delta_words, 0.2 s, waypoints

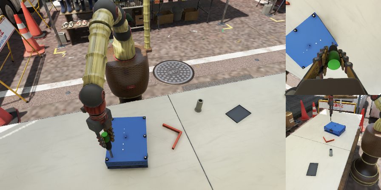R -190 691 416, 0 100 -3, -51 -3 -86, 30. Base. Camera 961, -3 70 71, 100 4 0

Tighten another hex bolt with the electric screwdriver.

R right 98 up 1 near 1 tipaway 0 close 30 B500499500
